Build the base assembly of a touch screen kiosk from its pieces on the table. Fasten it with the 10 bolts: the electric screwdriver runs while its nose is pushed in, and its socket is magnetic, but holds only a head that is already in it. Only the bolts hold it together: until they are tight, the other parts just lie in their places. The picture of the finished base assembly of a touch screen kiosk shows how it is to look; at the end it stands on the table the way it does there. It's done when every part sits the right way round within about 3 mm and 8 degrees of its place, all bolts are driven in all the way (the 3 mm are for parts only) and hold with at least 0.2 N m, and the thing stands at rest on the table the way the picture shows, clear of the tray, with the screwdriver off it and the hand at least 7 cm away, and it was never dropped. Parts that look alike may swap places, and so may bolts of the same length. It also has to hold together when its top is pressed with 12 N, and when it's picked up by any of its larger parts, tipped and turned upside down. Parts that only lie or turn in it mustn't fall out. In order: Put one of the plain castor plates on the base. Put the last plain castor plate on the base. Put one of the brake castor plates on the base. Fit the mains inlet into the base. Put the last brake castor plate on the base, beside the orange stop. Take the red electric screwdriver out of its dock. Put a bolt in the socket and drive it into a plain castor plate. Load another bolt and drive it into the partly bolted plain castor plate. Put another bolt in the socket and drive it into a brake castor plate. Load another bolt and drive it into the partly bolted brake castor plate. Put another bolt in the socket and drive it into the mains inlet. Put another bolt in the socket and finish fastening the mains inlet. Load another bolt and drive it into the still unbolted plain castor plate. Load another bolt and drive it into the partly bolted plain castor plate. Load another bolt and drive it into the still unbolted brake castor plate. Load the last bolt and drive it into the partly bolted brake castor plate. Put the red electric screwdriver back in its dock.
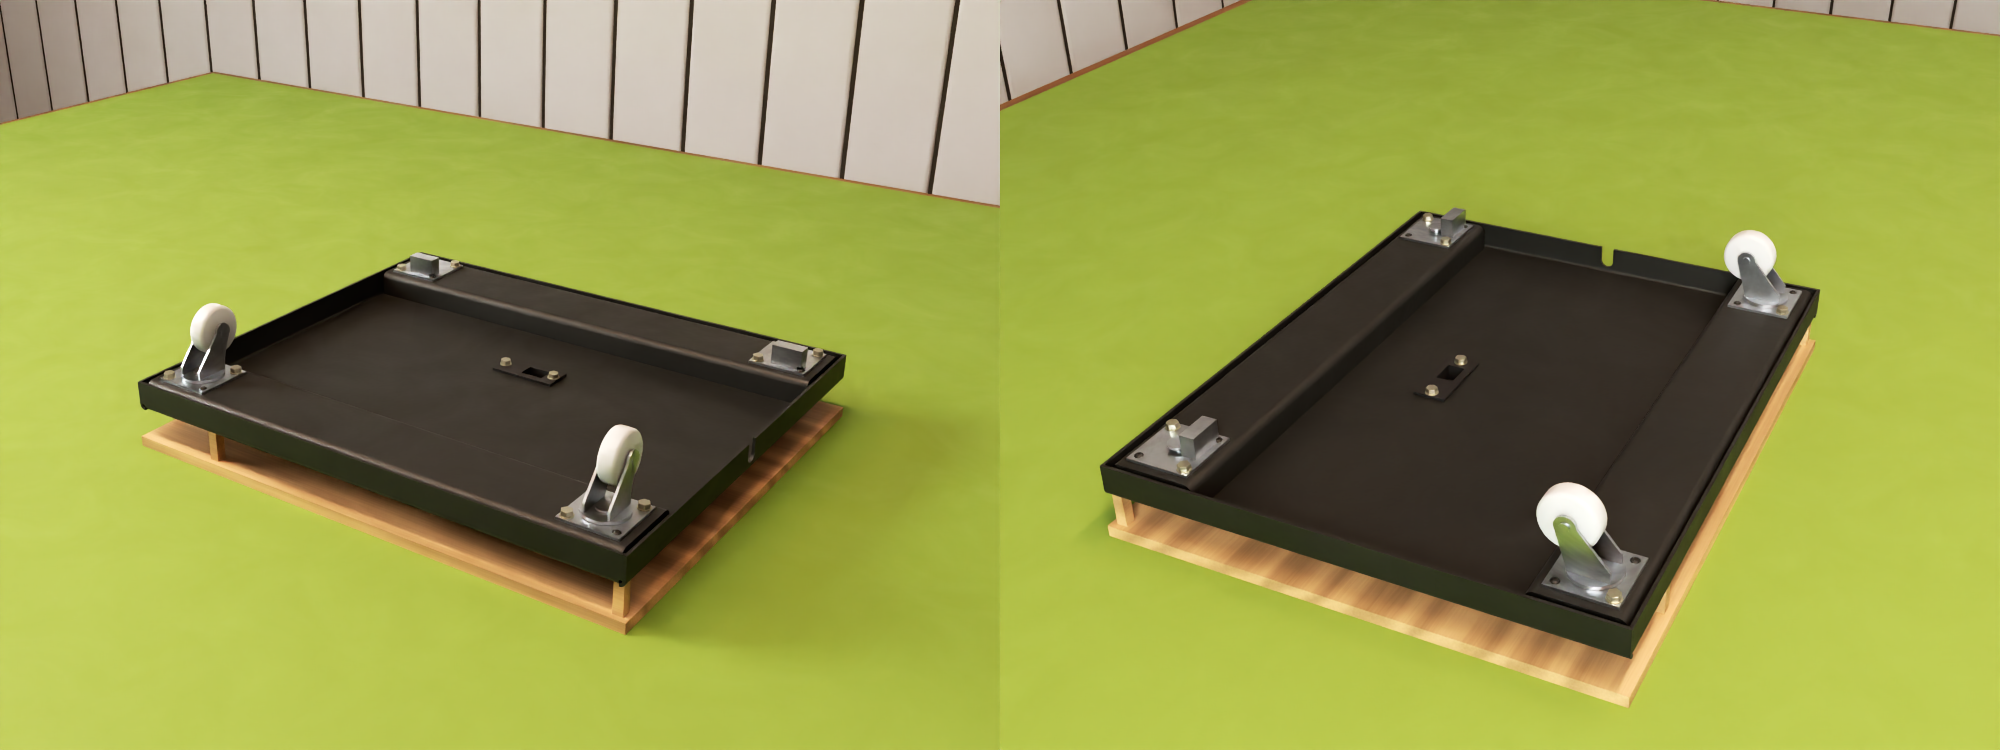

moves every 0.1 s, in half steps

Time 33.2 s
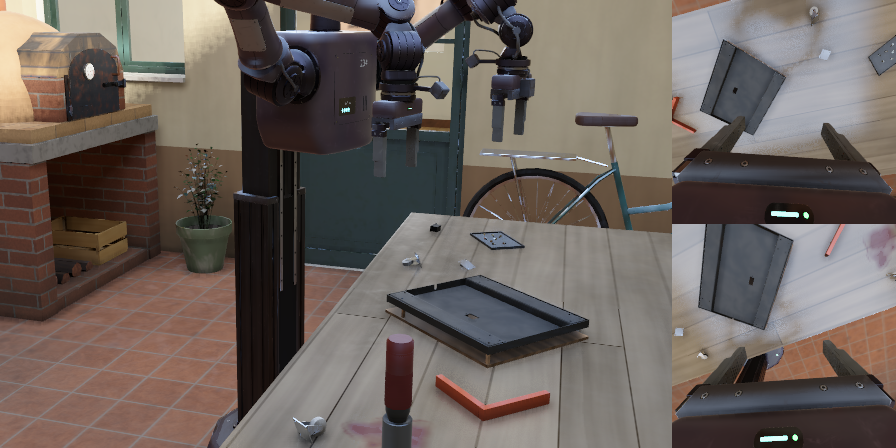C515 R529571611500600500446500416110e455485618 L591563663500600500555500584110e581490737

R500498504 L500498504
hold
hold
L498500504
R498498502
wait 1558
R500500504
L500500504
Re508488495 Le506494497
hold
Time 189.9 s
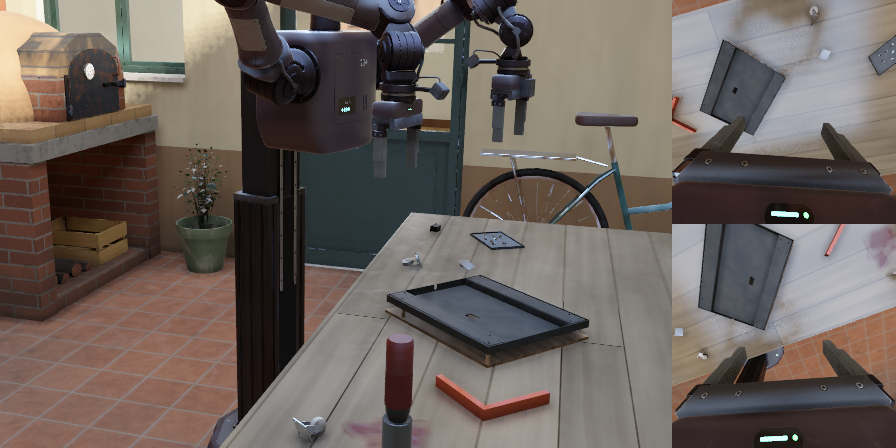C515 R529571611500600500446500416110e456484617 L592563663500600500555500584110e581489737

Re511482491 Le510488495
Re511480489 Le510486495
Re513476487 Le512482495
Re513476487 Le512484495
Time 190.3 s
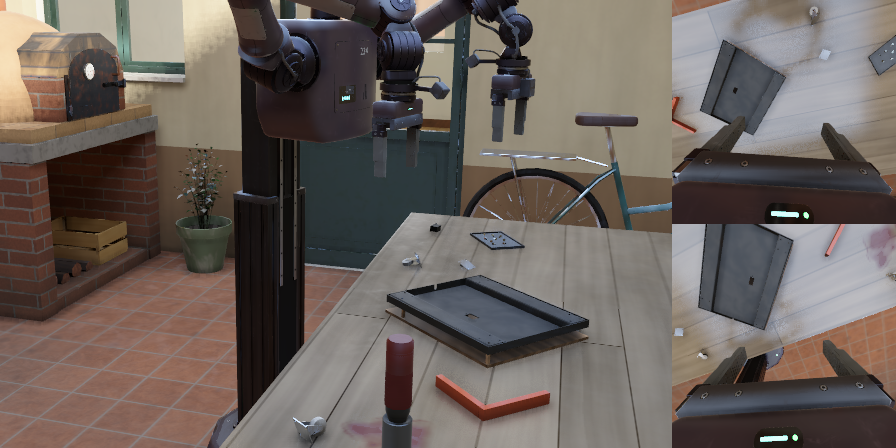C515 R529571611500600500446500416110e457480615 L591563663500600500555500584110e583486737

Re515474489 Le510482495
Re515472489 Le510482495
Re517472487 L498500504e511480493
Re519470488 Le511480493
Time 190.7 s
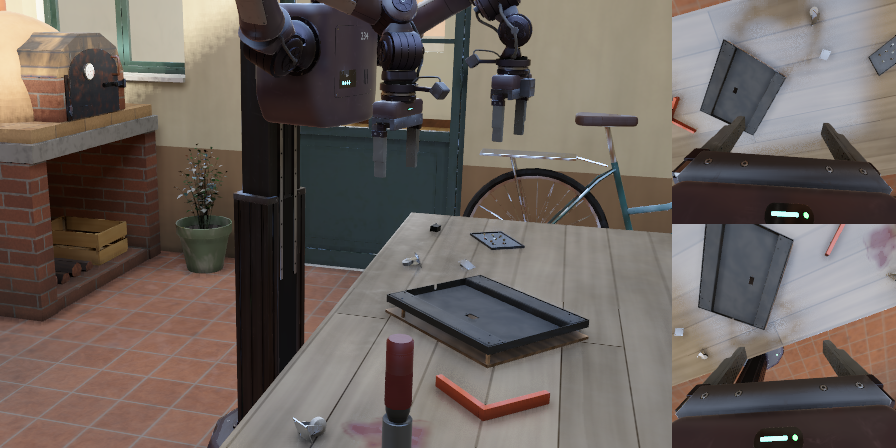C515 R529571611500600500446500416110e459474613 L591563663500600500555500584110e586481737

Re519470488 Le511480493
Re519472488 Le509480493
Re519474490 Le507482493
Re519474490 Le507484493
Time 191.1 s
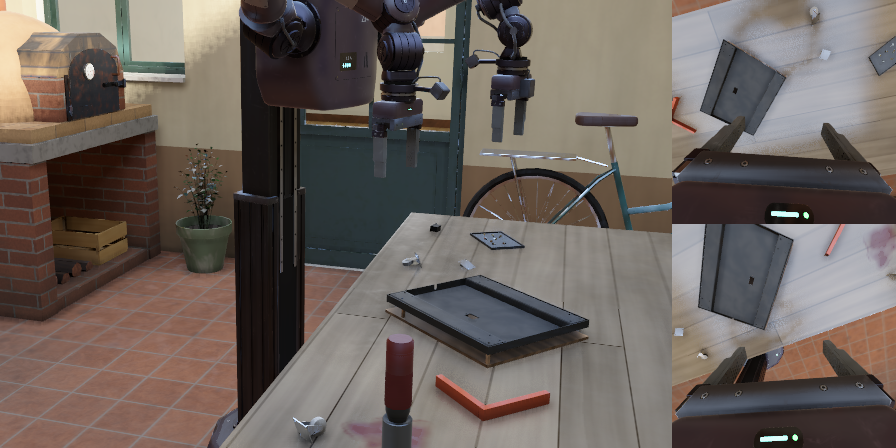C515 R529572611500600500446500416110e462468610 L591563663500600500555500584110e588476736

Re519476492 L500498504e507484493
Re519478492 Le505486492
Re519480494
hold
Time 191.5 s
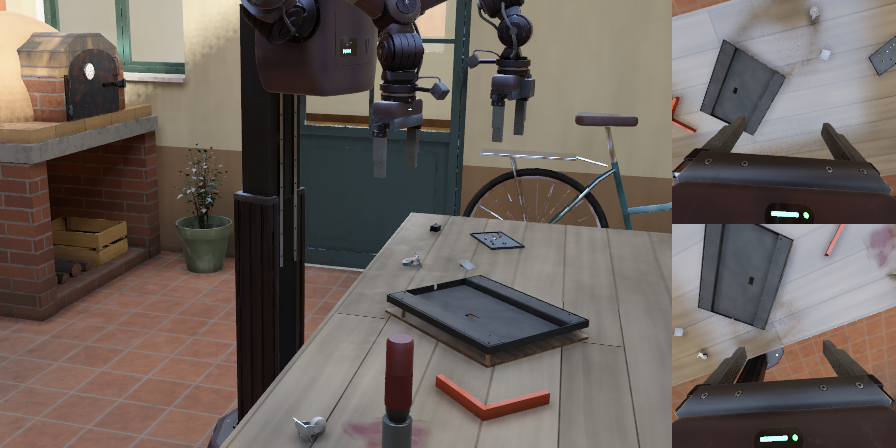C515 R529572611500600500446500416110e465462609 L591563663500600500555500584110e590472735

Re512488495 Le501492492
R498496502 L498496504
hold
Re510494499
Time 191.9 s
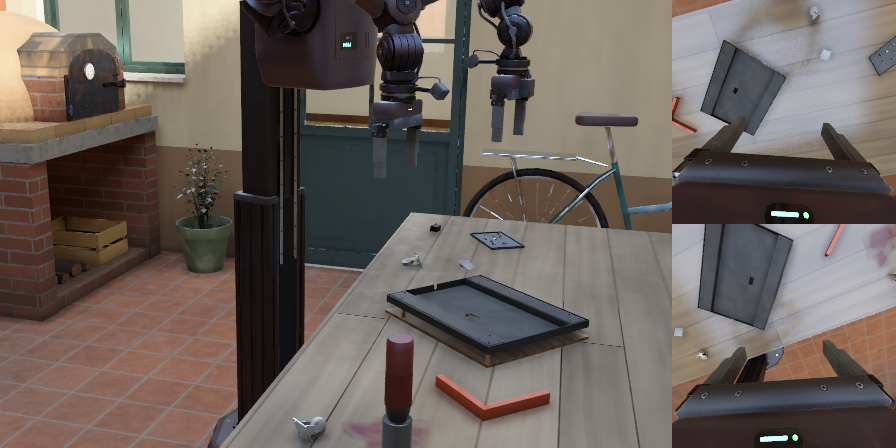C515 R529572611500600500446500416110e466461608 L591563663500600500555500584110e590471735

hold
R500496504
hold
hold
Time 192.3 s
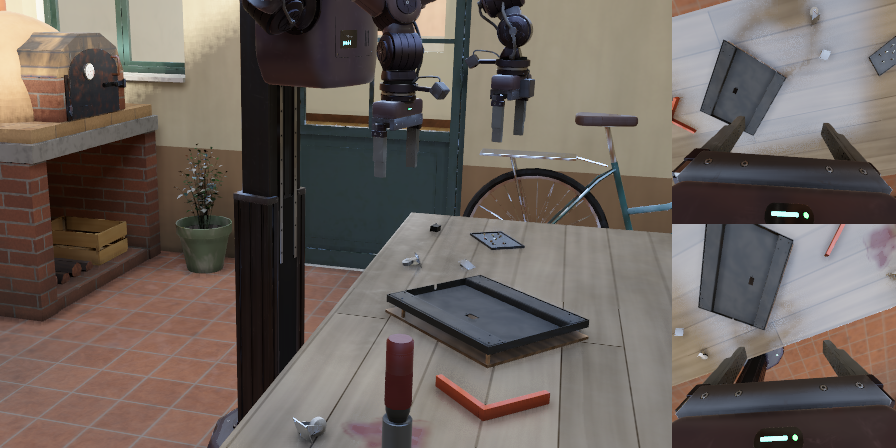C515 R529571611500600500446500416110e466460608 L591563663500600500555500584110e590470735

hold
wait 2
B500499501
B503494506
B509484516
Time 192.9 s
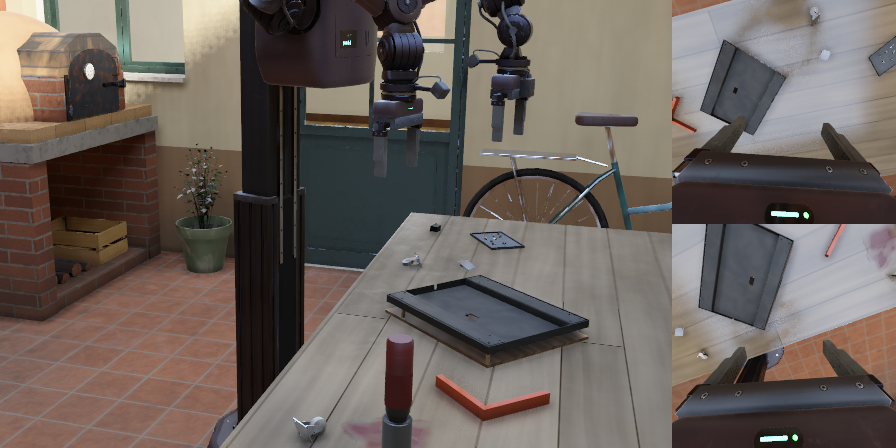C515 R530571611500600500446500416110e467460607 L592563663500600500554500584110e590470734

B516472527
B522463536
B526456542
B529452546
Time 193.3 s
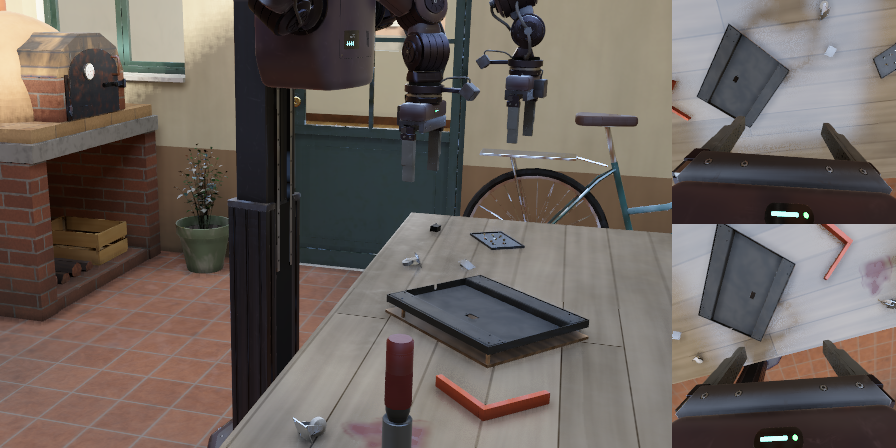C515 R542571599500600500455500411110e480460588 L598563657500600500545500589110e588471727

B529452548
B528454546
B524459541
B520467534
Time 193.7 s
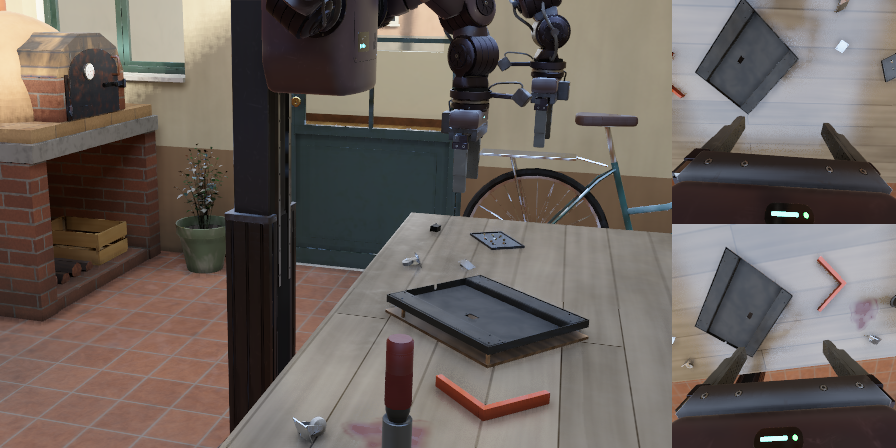C515 R560572584500600501468501405110e499460565 L607563649500600500532500595110e588470719

B514477524
B507487512
hold
hold
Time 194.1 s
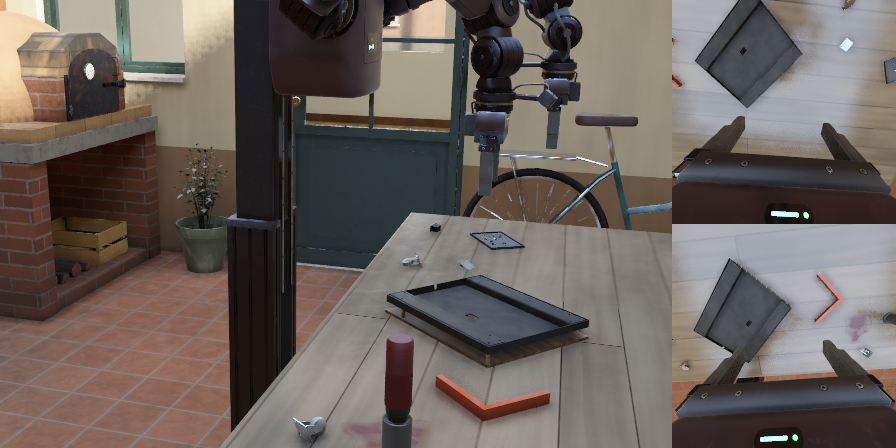C515 R566571580500600500473500404110e507460559 L610563647500600500528500596110e588470717

hold
hold
L502502496
hold
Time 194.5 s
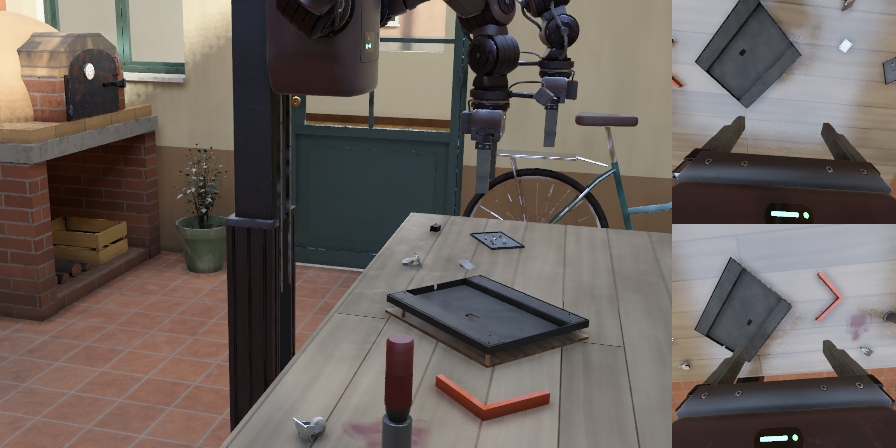C515 R566571580500600500473500404110e506460559 L610563648500600500528500596110e588470716

hold
hold
hold
hold
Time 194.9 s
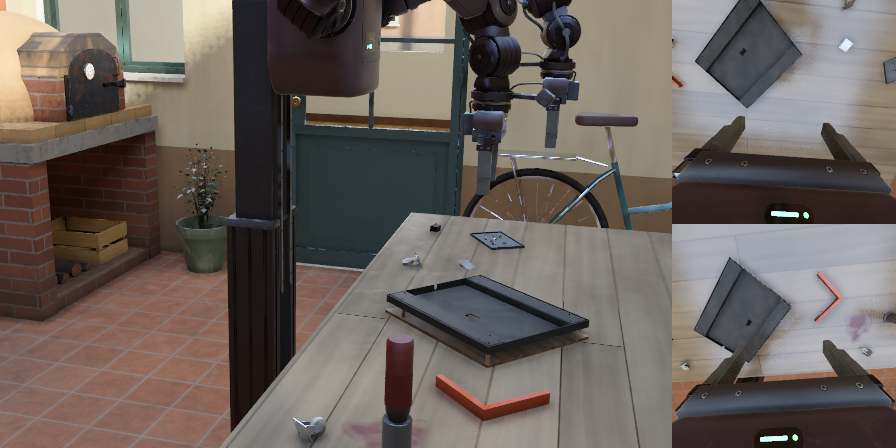C515 R566571580500600500473500404110e506460559 L610563648500600500528500596110e588470716

hold
hold
hold
hold
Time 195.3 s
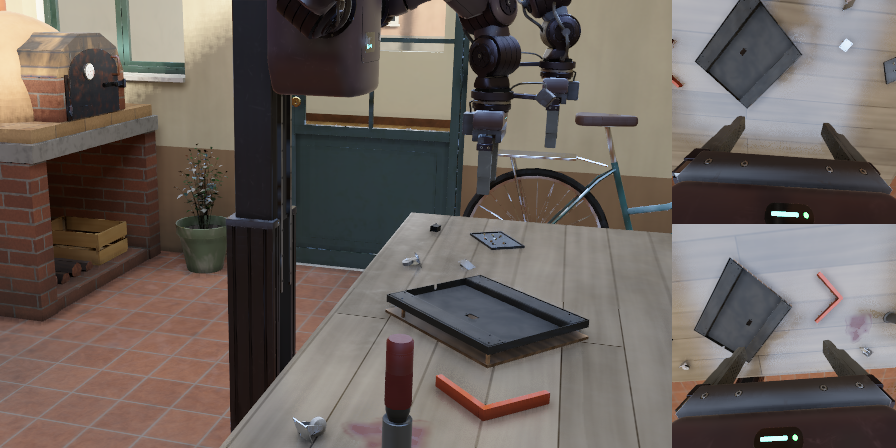C515 R566571580500600500473500404110e506460559 L610563648500600500528500596110e588470716

hold
hold
hold
hold
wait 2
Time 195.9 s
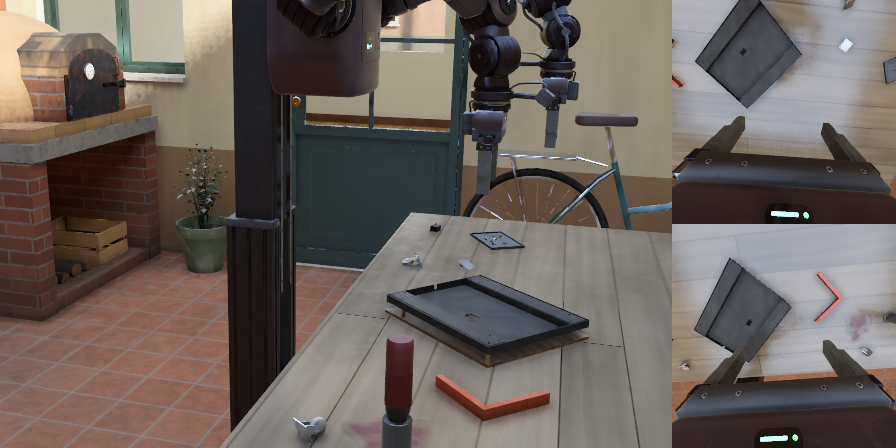C515 R566571580500600500473500404110e506460559 L610563648500600500528500596110e588470716

hold
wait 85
L498500504500500500460
L493504509500498500460
L487512517500498500460
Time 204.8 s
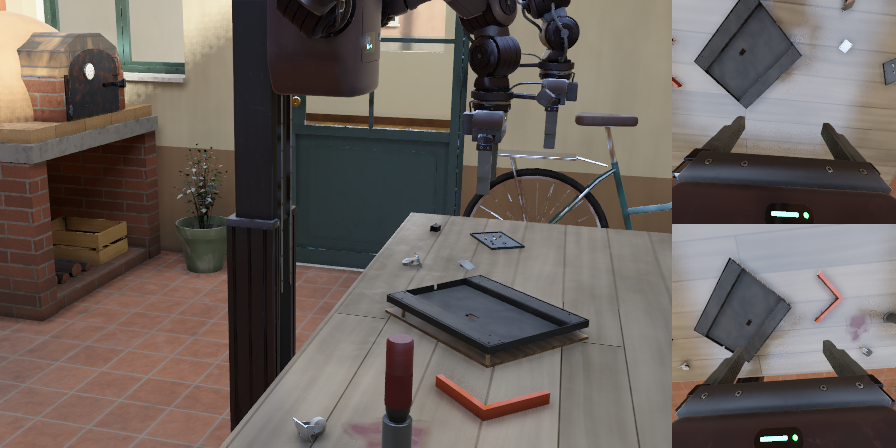C515 R566571580500600500473500404110e506460559 L609564649500600500527500596108e588471716

L480524526500496502500
L471536538500494504460
L462548549500492504464
L453556556500490504500e516542550
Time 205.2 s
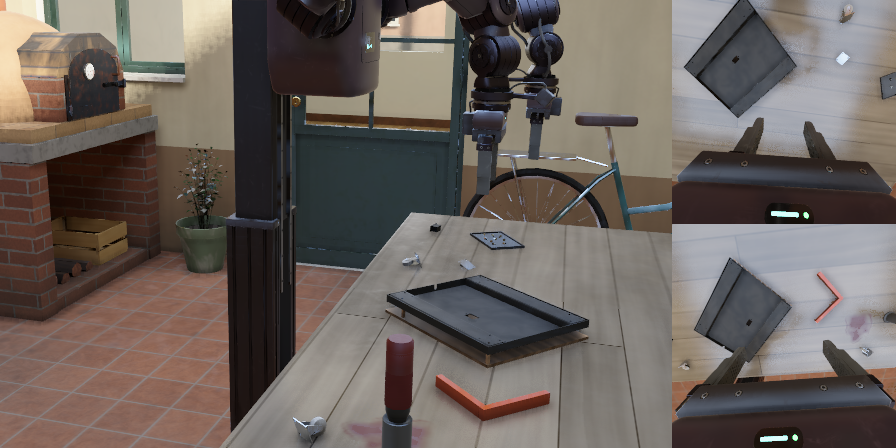C515 R566571580500600500473500404110e506460559 L602573657498600500522500597051e590475724

L449558558499488506500e519578562
L449558556499488506500e516614568
Re508498501 L451560558499490506500e506630569
L453562560500490504500e490628565
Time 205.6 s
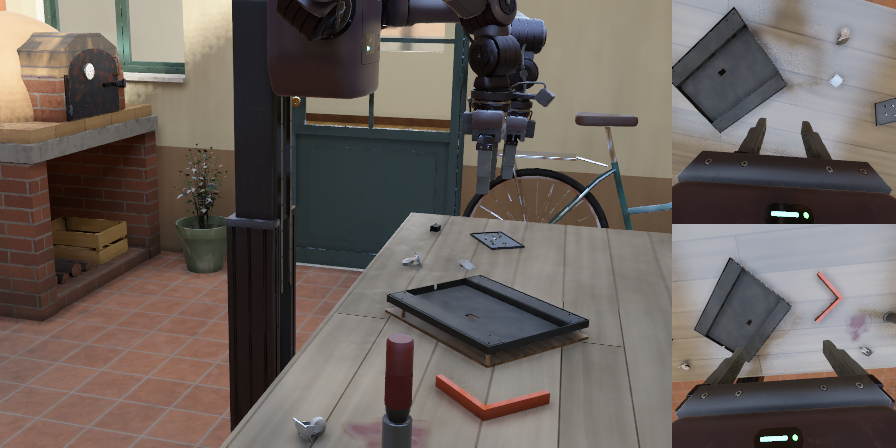C515 R566571580500600500473500404110e506460559 L592586669493600499514502599050e593497739

L455564560500490504500e479608562
L453564558499490506500e471586558
L453558558499490506500e467570557
L453558558502490504500e463560555
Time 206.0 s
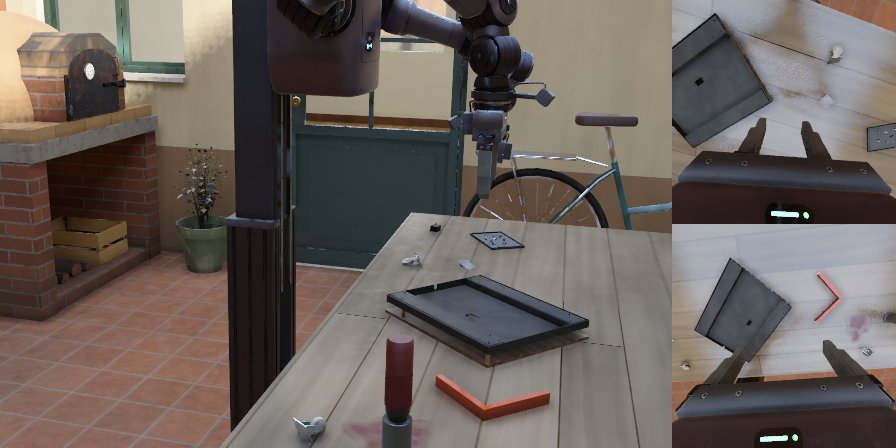C515 R566571580500600500473500404110e506460559 L582600682490599498506502600050e587517753

L453560558502488504500
L453558556500488504500e472514550
L453558554499490506500
L453558556499490506500
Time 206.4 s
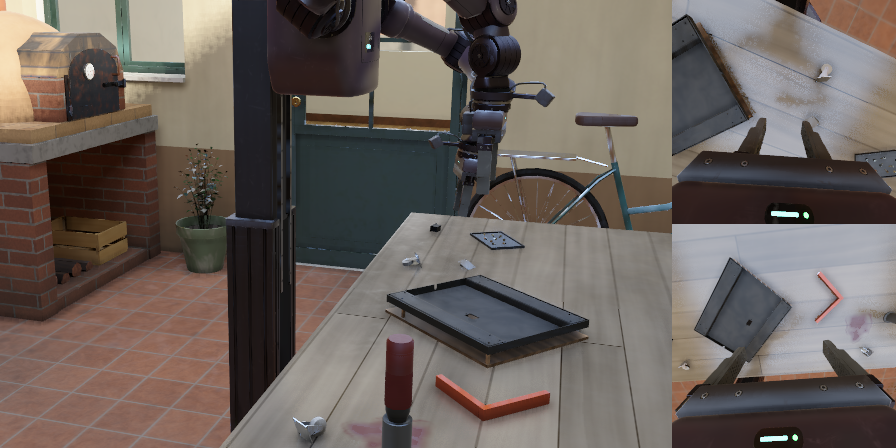C515 R566571580500600500473500404110e506460559 L572613694486599498497502600050e580523764

L453560558500488504500
L453558558500488504500
L453558556499490506500
L453558554499490506500
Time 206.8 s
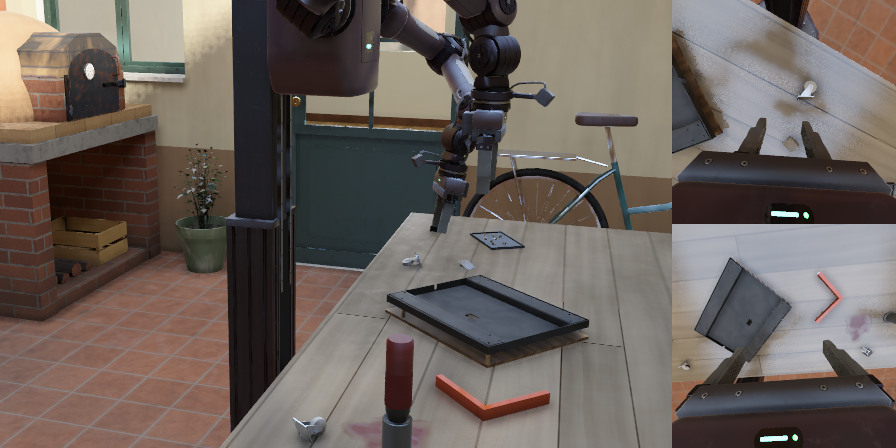C515 R566571580500600500473500404110e506460559 L562626707482598496489501599050e571526775

L458554551500490504500
L464546545500492502500
L473532534498494502500
L480520520498496502500
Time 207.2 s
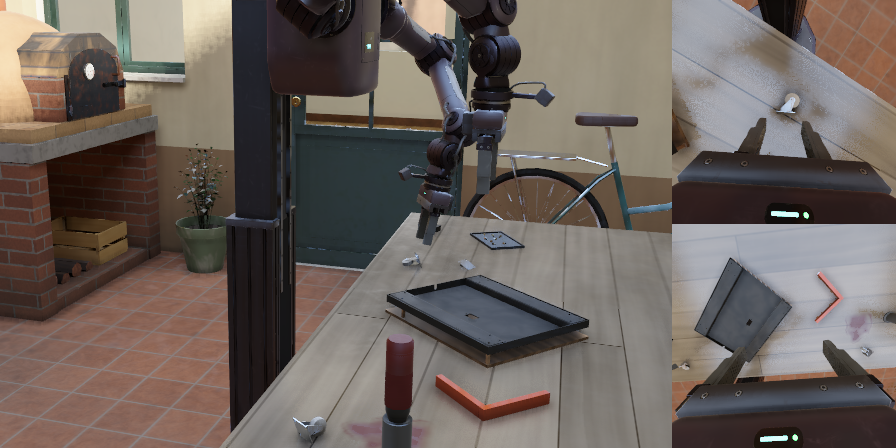C515 R566571580500600500473500404110e507460559 L555636715480598495483502598050e565527781

L491510511
hold
hold
hold
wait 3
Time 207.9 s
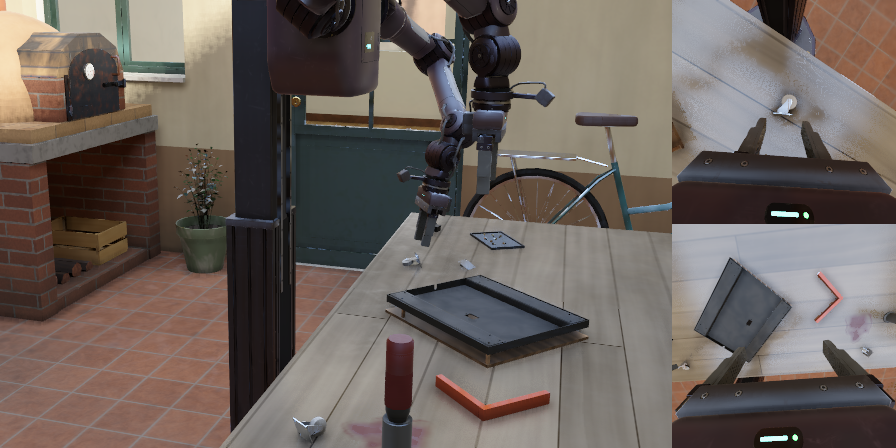C515 R566571580500600500473500404110e507460559 L554636716480598495482502598050e564527782

L498500500
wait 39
L498504500
L498510498
L496520498
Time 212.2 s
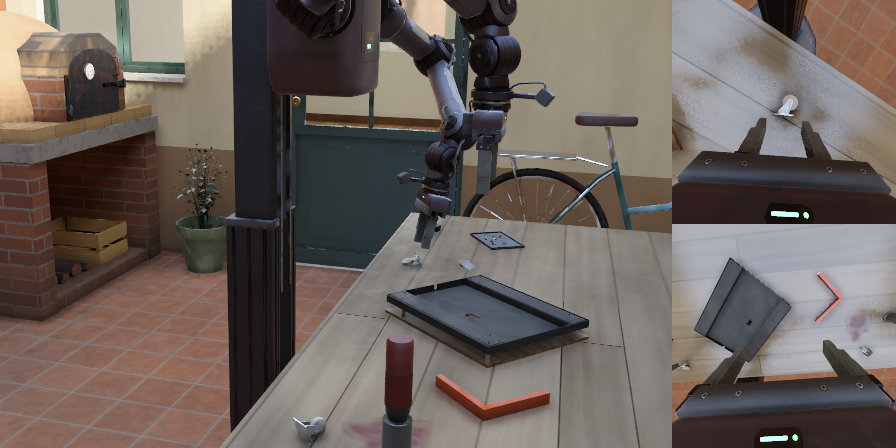C515 R566571580500600500473500404110e507460559 L554638715480598495482502598050e564527781

L494528498
L492532497502498500500
L492532497
L494526499500500500500
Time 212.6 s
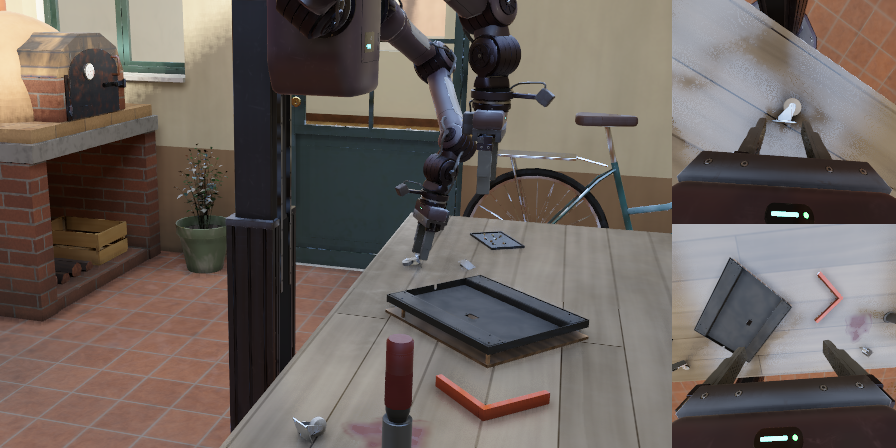C515 R566571580500600500473500404110e507460559 L553645715480598495482501598050e564531778

L496520500
L496512500
hold
L498500500
L500500500500500500460
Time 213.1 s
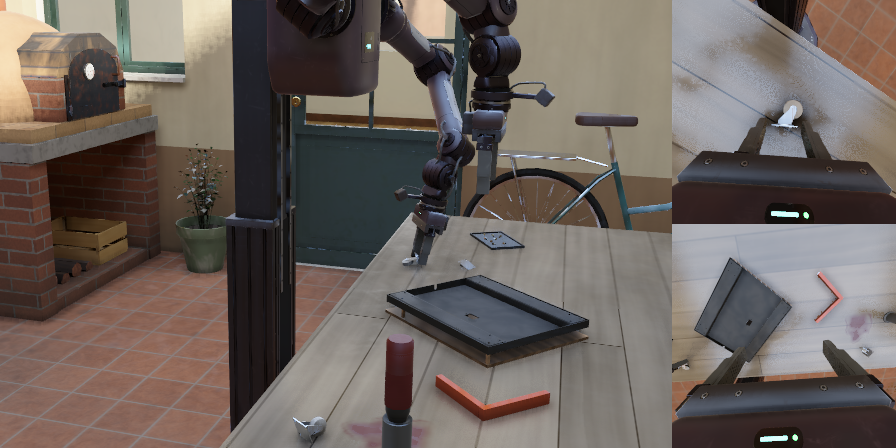C515 R566571580500600500473500404110e507460559 L553648715480598495482501598050e564533777

L500500500500500500460
L500500500500500500460
L498500500
hold
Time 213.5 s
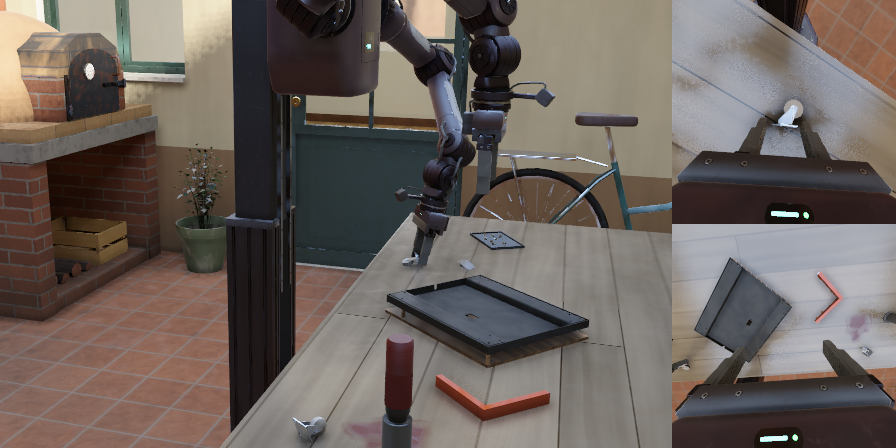C515 R566571580500600500473500404110e507460559 L553648715480598495482501598042e564533777

L498498500500500500460
hold
hold
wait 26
R496502500
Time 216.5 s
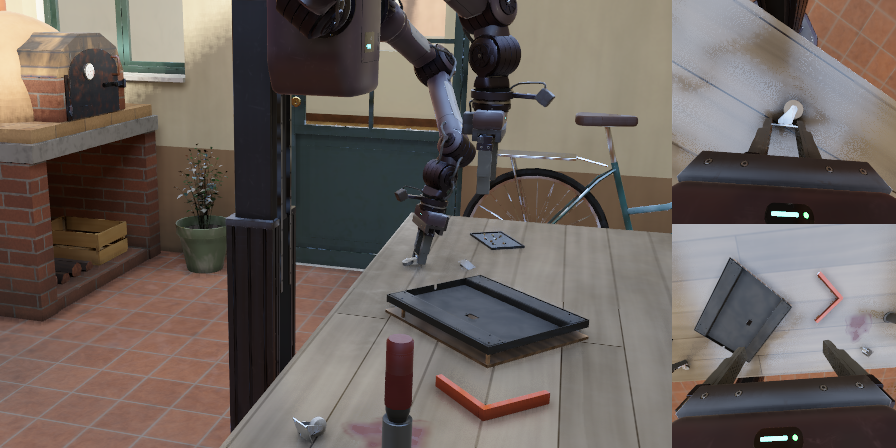C515 R566571580500600500473500404110e507460559 L553648714480598495482501598033e564533777

R494508496504500496500
R491514491506500495500e481512488
R487520489509500491500
R485526491513500487500e463522481
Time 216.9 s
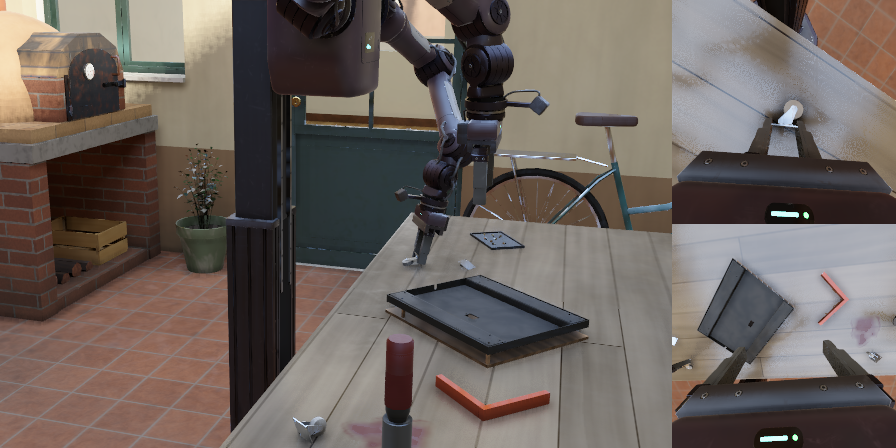C515 R564575579505600506473507404110e502463556 L553648715480598495482501598033e564533777

R483534493515502485500
R484540499518502481500e450540476
R481548508520502480500 L498500502
R482550521520502476500e439560481
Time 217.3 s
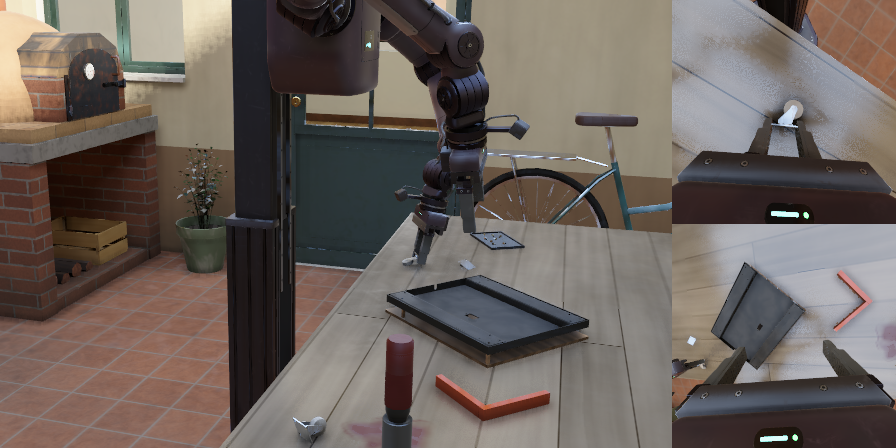C515 R560585579519596520474525407110e490472551 L553648714480598495482501598033e564533777

R485552537520504474500
R490550553522504472500
R494548568522504472500
R499542580520506472500e450590500
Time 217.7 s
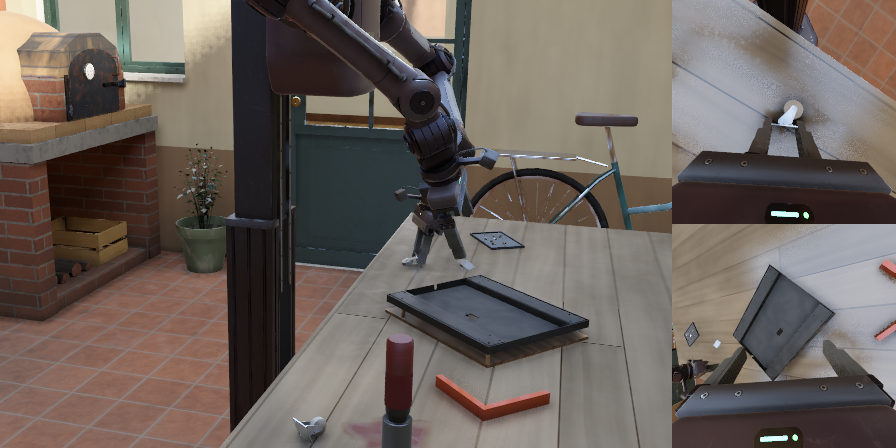C515 R559597591539585534479545413110e477488548 L553648714480598496482501598033e564533777

R504534593520508472500e451598508
R511524603520508472500e459600515
R513514607520506474500
R519500610518506473500e480592524
